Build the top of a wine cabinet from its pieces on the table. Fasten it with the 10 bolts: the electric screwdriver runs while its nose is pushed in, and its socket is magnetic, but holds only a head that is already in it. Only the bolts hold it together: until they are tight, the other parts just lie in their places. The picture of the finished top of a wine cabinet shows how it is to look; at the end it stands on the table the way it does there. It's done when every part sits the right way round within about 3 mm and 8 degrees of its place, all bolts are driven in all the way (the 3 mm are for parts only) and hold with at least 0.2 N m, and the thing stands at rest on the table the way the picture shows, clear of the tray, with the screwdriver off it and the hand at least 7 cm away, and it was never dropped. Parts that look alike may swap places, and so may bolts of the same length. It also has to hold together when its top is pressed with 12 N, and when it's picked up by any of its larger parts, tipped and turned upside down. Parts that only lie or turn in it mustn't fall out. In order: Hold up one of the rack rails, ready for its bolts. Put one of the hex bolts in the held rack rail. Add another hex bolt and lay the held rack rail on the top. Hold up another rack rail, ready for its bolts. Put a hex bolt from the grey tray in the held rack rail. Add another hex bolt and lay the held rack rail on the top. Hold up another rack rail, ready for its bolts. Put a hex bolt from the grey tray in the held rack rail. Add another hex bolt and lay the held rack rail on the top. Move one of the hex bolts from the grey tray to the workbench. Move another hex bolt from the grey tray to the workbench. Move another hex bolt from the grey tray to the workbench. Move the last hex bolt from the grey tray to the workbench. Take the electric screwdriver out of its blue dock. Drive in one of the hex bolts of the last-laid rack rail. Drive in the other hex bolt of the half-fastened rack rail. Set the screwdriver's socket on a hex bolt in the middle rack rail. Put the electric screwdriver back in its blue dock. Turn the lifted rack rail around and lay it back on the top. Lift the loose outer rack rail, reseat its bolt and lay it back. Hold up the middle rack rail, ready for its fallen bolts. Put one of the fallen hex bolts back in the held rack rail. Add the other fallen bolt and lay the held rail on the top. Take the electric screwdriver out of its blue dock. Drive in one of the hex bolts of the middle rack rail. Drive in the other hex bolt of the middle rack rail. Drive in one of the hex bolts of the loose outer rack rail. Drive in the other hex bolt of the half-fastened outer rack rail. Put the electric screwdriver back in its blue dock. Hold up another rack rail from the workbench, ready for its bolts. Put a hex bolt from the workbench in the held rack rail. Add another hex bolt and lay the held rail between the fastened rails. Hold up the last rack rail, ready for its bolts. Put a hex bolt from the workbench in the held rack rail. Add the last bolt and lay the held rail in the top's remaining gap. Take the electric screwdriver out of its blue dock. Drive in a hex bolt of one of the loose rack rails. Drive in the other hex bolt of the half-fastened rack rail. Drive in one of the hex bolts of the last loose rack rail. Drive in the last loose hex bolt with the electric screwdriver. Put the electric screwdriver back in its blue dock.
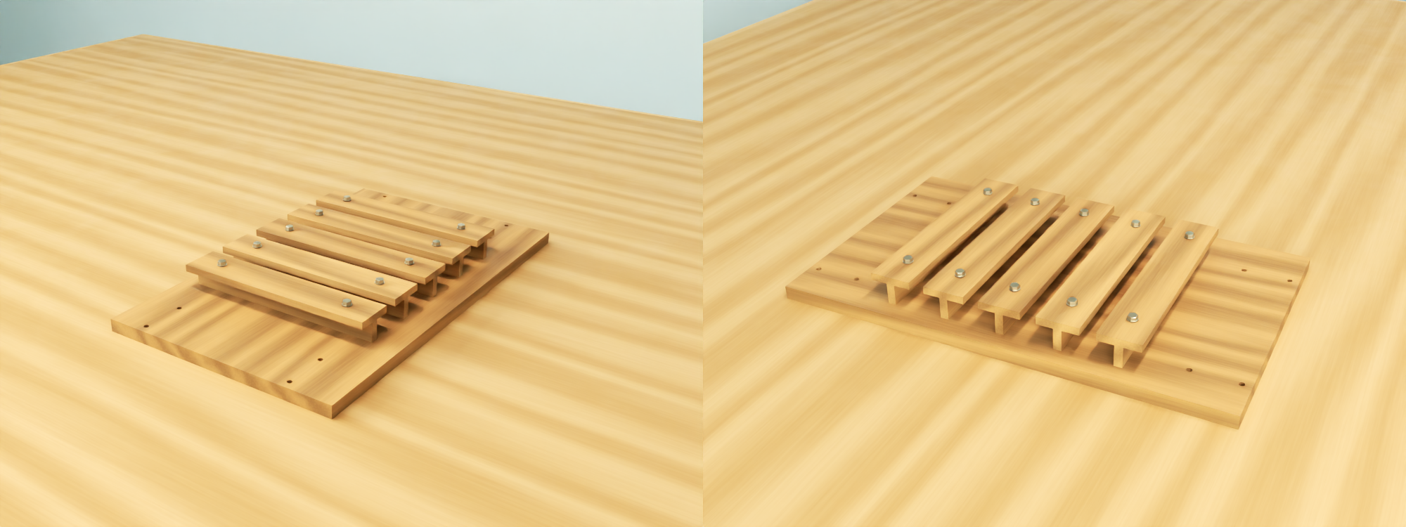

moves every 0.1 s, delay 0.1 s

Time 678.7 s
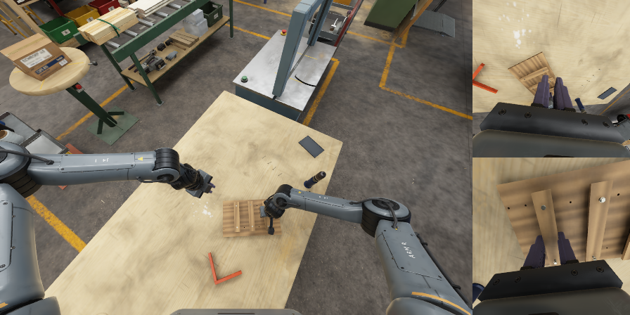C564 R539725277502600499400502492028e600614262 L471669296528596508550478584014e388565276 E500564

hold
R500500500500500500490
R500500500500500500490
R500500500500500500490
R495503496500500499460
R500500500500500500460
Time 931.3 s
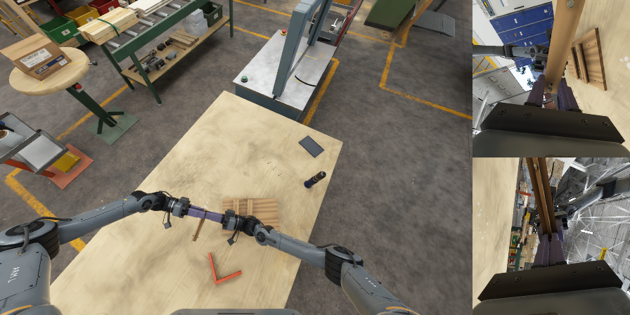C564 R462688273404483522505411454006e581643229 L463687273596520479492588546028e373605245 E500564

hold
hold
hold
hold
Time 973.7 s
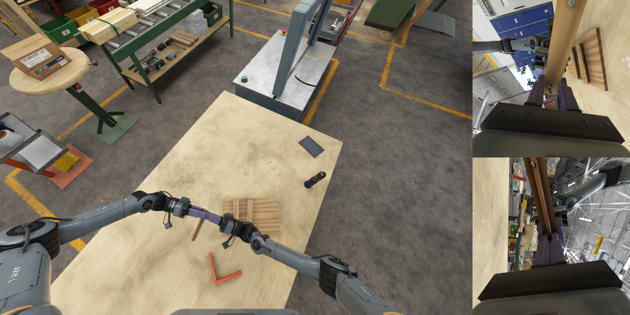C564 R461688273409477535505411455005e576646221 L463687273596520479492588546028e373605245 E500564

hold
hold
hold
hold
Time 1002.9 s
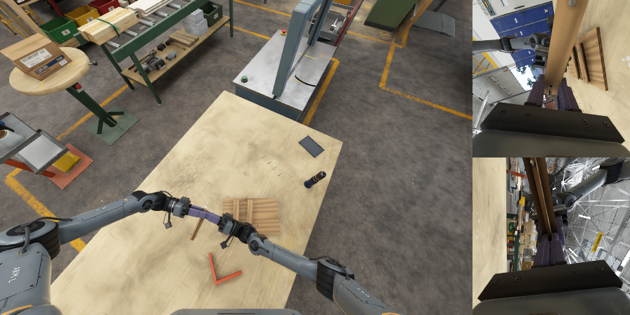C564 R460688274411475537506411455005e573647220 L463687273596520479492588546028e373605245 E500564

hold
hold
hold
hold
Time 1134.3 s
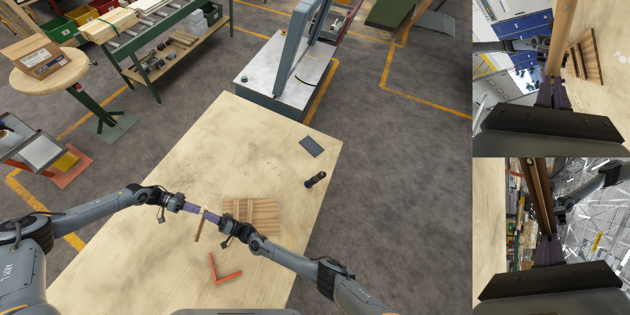C564 R460687274411475537506411455005e574647220 L457684276594522475491588546007e372601247 E500564

hold
hold
L500500500500500500497
hold
hold
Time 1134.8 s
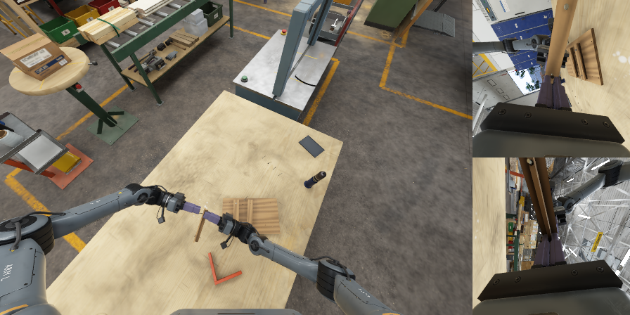C564 R460687274411475537506411455005e574647220 L457684276594522475491588546006e372601247 E500564

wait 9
L501500500
L502500500
L503501500
L503501500
L503500499
hold
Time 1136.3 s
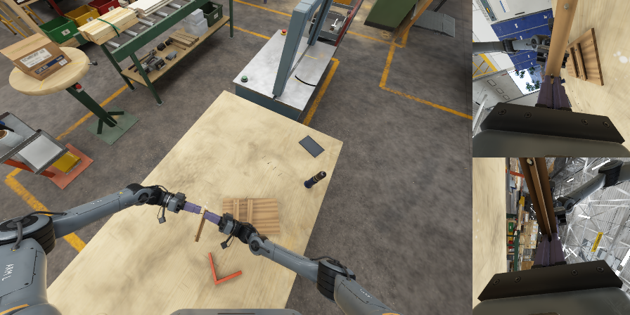C564 R460687274411475537506411455005e574647220 L458684276594523474491588546006e372601248 E500564

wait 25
L501500500
hold
hold
hold
hold
hold
hold
hold
hold
hold
hold
hold
hold
hold
hold
hold
hold
hold
hold
hold
hold
hold
hold
hold
L501500501
L500499502
L499499502
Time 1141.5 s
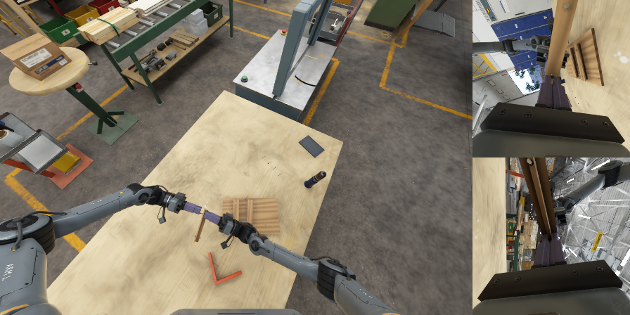C564 R460687274411475537506411455005e574647220 L458684276594523474491589546006e373601248 E500564

L499499501
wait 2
L501500501
L502500501
L503500500
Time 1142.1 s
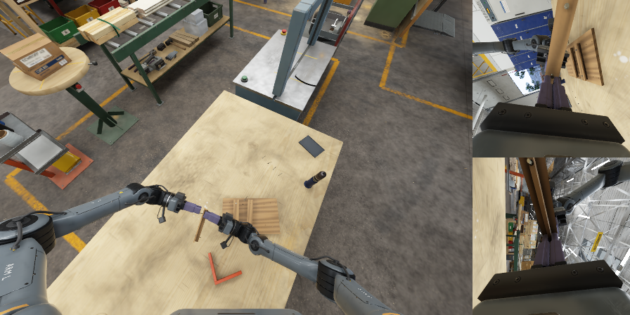C564 R460687274411475537506411455005e574647220 L458684276594523474491588546006e372601248 E500564

L503500500
hold
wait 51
L500499501
L499499501
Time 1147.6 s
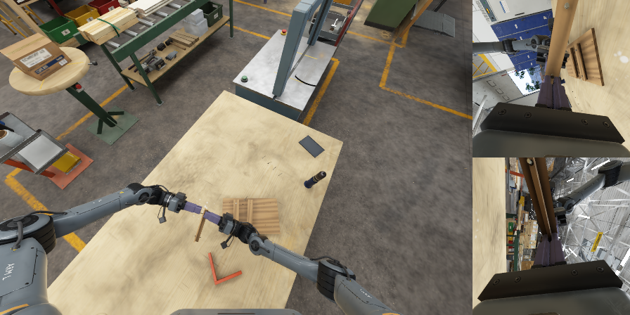C564 R460687274411475537506411455005e574647220 L458684276594523474491588546006e373601248 E500564

L498499501
L498499501
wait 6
L499500501
hold
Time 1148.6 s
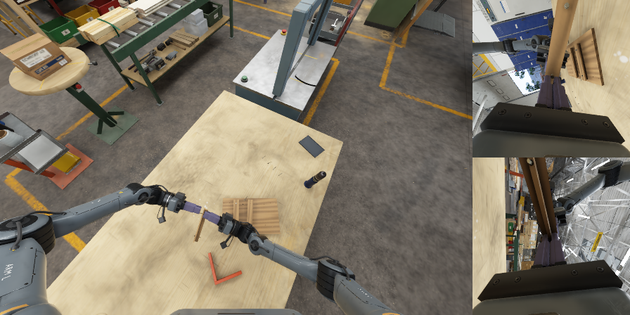C564 R460687274411475537506411455005e574647220 L458684276594523474491588546006e372601248 E500564

hold
hold
hold
hold
hold
hold
hold
hold
L499499502
L499499503
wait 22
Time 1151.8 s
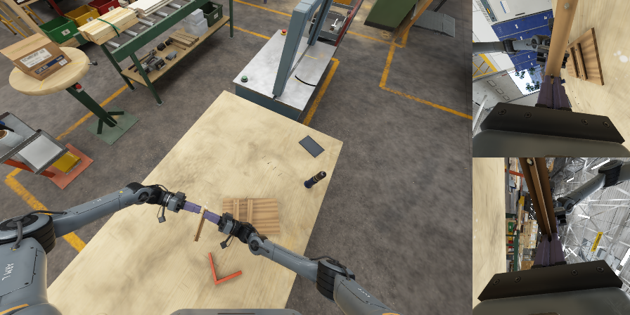C564 R460687274411475538506411455005e574647220 L458684277594523474491589546006e373601248 E500564

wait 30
L500500501
L500500499
L500501499
L501501499
L501500500
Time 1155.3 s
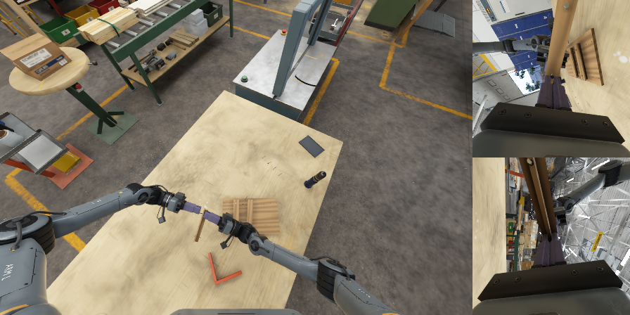C564 R460687274411475537506411455005e574647220 L458684276594523474491588546006e372601248 E500564

hold
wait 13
L500500500500500499509
hold
hold
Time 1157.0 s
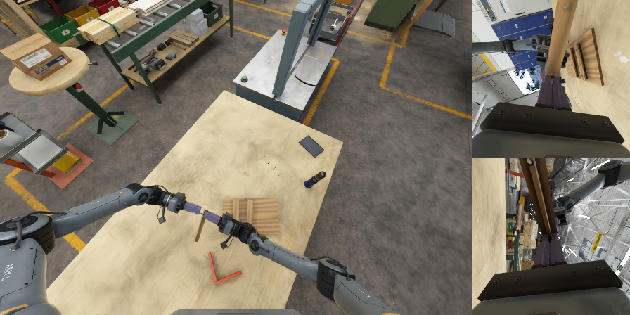C564 R460687274411475537506411455005e574647220 L458684276594522474492588546006e373601248 E500564

hold
hold
hold
hold
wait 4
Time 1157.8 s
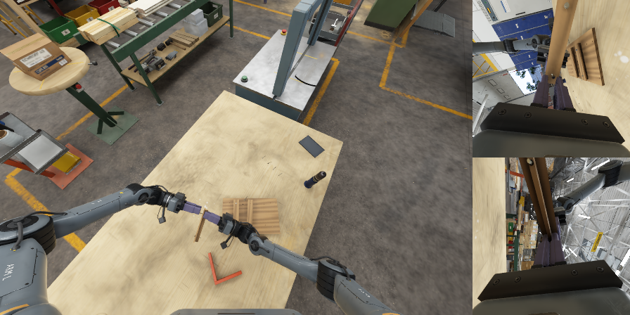C564 R460687274411475537506411455005e574647220 L458684276594522474492588546015e372601247 E500564

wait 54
L498499501
L495499501
L492499501
L492500500500500500529
L493501497500499500500
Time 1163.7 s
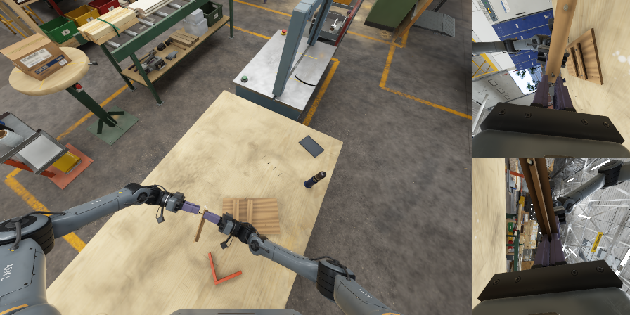C564 R460687274411475537506411455005e574647220 L455684277594522474492588546015e372601247 E500564

L494503493
L495505489e497498496
L496506487500499500500
L496506487
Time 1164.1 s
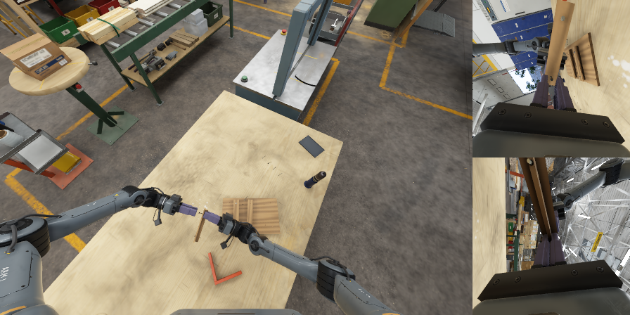C564 R460687274411475537506411455005e574647220 L453685273594522475491588546030e370600245 E500564

L496506487
L496506487500499499500
L498506488
L503505490
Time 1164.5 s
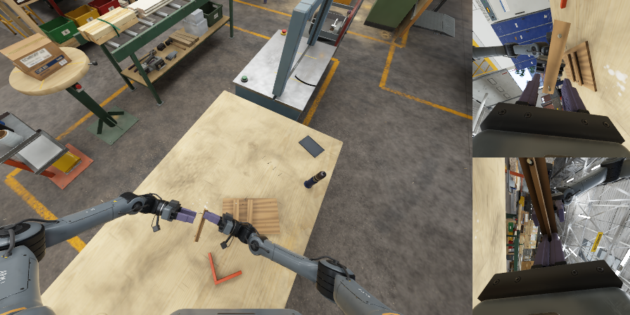C564 R460687274411475537506411455005e574647220 L451688267595521477491589546044e369601242 E500564

L507504493
L508503496
L506502498
hold
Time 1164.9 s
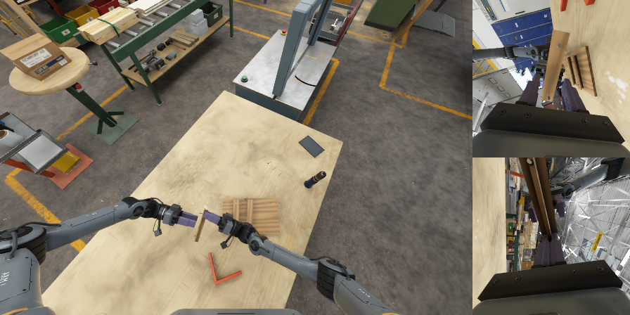C564 R460687274411475537506411455005e574647220 L454690265595521477492589546044e370603241 E500564

hold
hold
hold
hold
L500500500
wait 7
L501500500
L502501499
L504502498
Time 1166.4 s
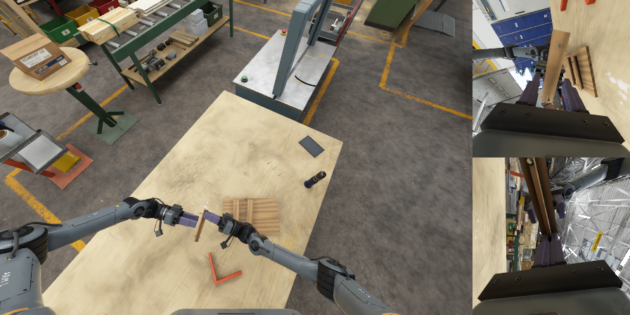C564 R460687274411475537506411455005e574647220 L454690265595521477491589546044e370603241 E500564

L506502497
L507502497
L506502497
L505501498
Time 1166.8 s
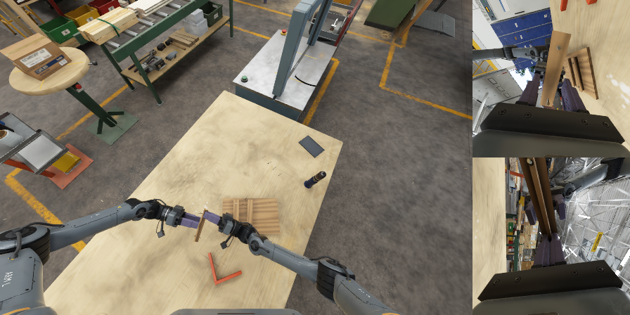C564 R460687274411475537506411455005e574647220 L457691263595521477491589546044e370604241 E500564

hold
hold
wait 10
L500501500500500500460
L500501500500500500460
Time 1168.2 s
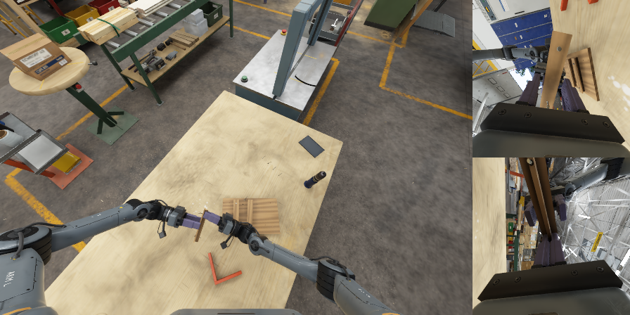C564 R460687274411475537506411455005e574647220 L458691263595521477491589546044e371605241 E500564

L500500500500500500460
hold
L500500500500500500461
L500500500
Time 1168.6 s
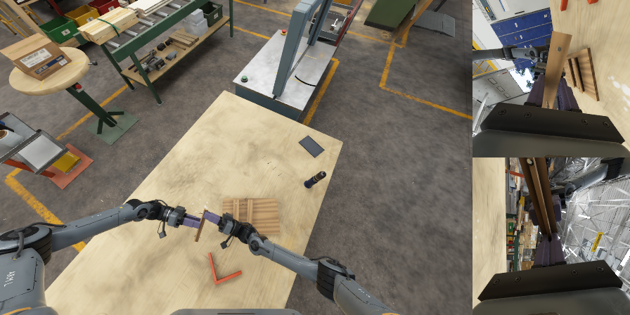C564 R460687274411475537506411455005e574647220 L458691263595521477492589546028e371605241 E500564

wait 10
R500500500500500500514
R500500500500500500511
hold
hold
hold
hold
hold
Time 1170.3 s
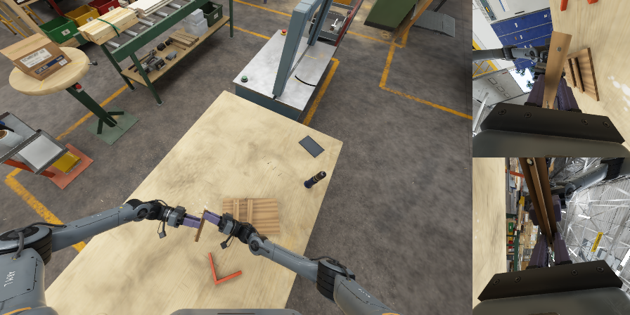C564 R460687274411475537506411455016e574647220 L458691263595521477491589546028e371605241 E500564

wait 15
R501500499
R504501498
R508503497
R511504495
R513504494
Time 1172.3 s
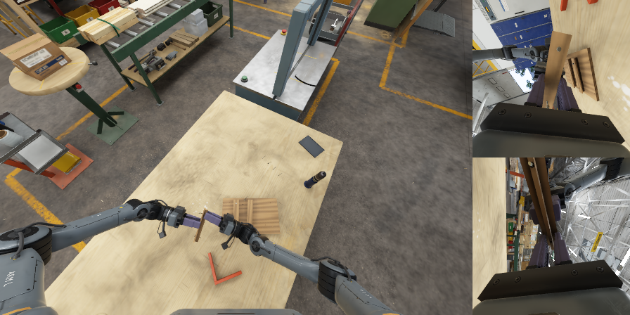C564 R462688273411475537506411455016e576647218 L458691263595521477491589546028e371605241 E500564

R514503494
R514503495
R512504496
R508503497
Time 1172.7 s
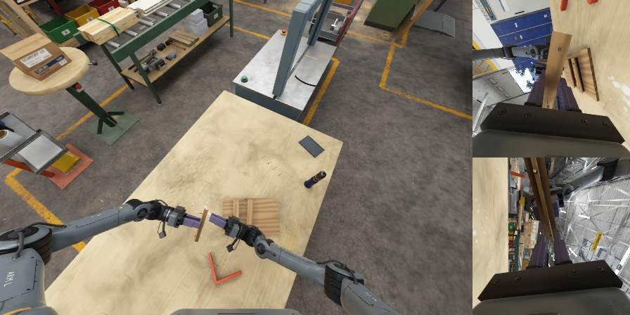C564 R468689270411475537506411455016e580646217 L458691263595521477491589546028e371605241 E500564

R504502498
hold
hold
hold
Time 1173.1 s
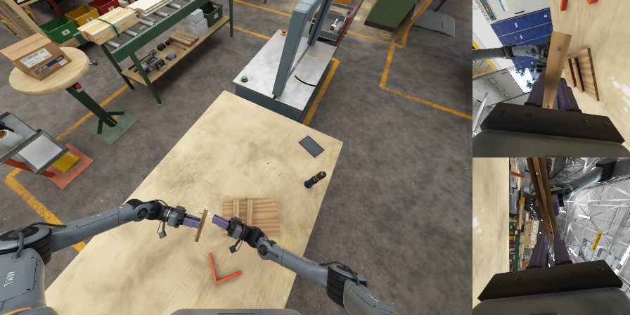C564 R470690270411475537506411455016e581646216 L458691263595521477491589546028e371605241 E500564

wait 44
B499498500
B496491499
B492481497
B487470495
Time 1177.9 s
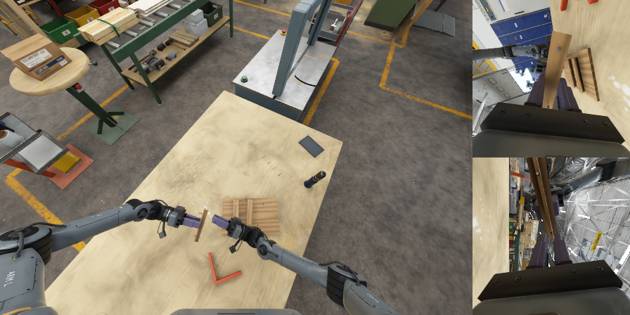C564 R471690269411475537506411455016e584646214 L459691263595521477491588546028e374605240 E500564

B483461493
R503500499 B480454492
B477448492
B475443491
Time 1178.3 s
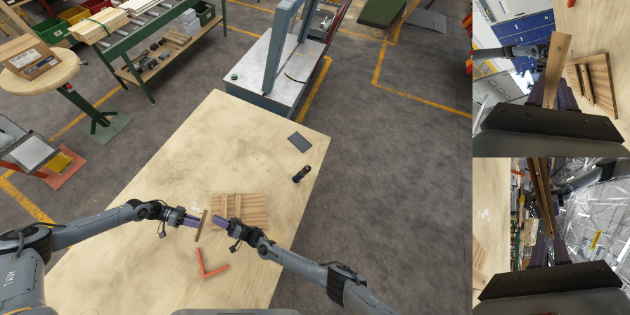C564 R476697269411475538506411455016e590653212 L464699262595521476492589546028e380612241 E500564

B475441490
B475442490
B475444491
B477447492
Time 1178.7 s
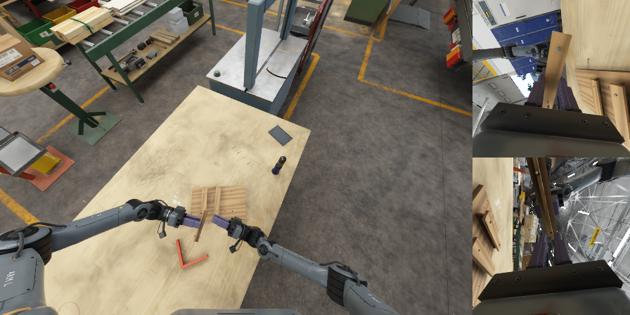C564 R478695265411475539505411455016e590651208 L466696259595521475492589546028e381609238 E500564

B480452492
B483460493
B486469495
B490479497
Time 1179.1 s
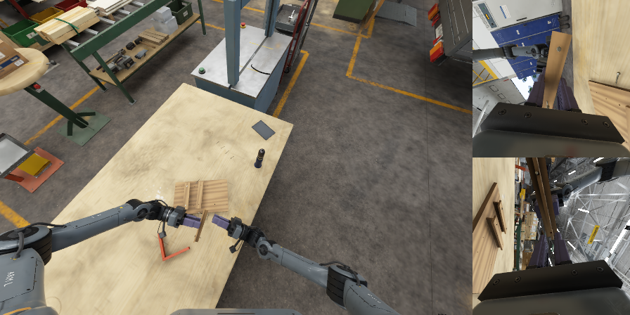C564 R476693266411475539505411455016e586649210 L464694260595521475492589546028e377608239 E500564

B495489498
hold
hold
hold
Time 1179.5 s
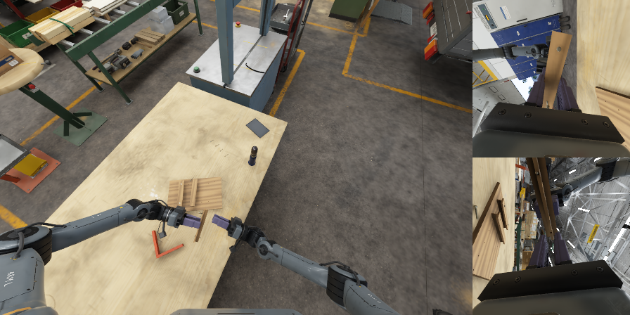C563 R472690270410475536507411455016e583646218 L459692264595521478491589546028e372605241 E500564

hold
hold
hold
hold
